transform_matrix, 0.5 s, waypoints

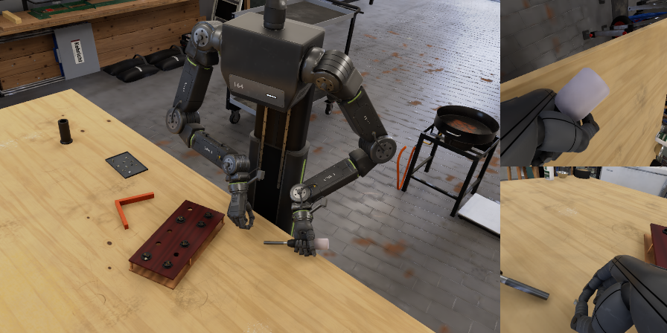R 302 119 804, -16 49 -85, 99 11 -12, 0, tips 15 33 90, 16 44 92, 6 37 58, -8 35 52, -18 33 47. L 320 320 815, 95 30 12, 2 -41 91, 0, tips 30 -53 86, 16 -30 59, 4 -29 59, -8 -25 55, -18 -24 54. Base. Camera 1280 594 1787, -73 -37 -57, -50 86 8
right matrix: -0.031 0.986 -0.161 0.302 0.863 0.108 0.494 0.119 0.505 -0.124 -0.854 0.804; gripper: 0.000; thumb: 0.015 0.033 0.090; index: 0.016 0.044 0.092; middle: 0.006 0.037 0.058; ring: -0.008 0.035 0.052; little: -0.018 0.033 0.047
left matrix: -0.324 0.018 0.946 0.320 0.859 -0.414 0.302 0.320 0.398 0.910 0.119 0.815; gripper: 0.000; thumb: 0.030 -0.053 0.086; index: 0.016 -0.030 0.059; middle: 0.004 -0.029 0.059; ring: -0.008 -0.025 0.055; little: -0.018 -0.024 0.054
base: 0.000 0.000 0.000

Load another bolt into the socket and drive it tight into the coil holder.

right matrix: -0.239 0.965 -0.104 0.310 0.895 0.260 0.362 0.152 0.376 -0.007 -0.926 0.767; thumb: 0.015 0.035 0.089; index: 0.015 0.043 0.091
left matrix: -0.322 0.021 0.947 0.320 0.859 -0.413 0.302 0.319 0.397 0.910 0.115 0.813; thumb: 0.029 -0.056 0.085; index: 0.018 -0.039 0.046; middle: 0.004 -0.037 0.048; ring: -0.008 -0.035 0.043; little: -0.018 -0.033 0.039
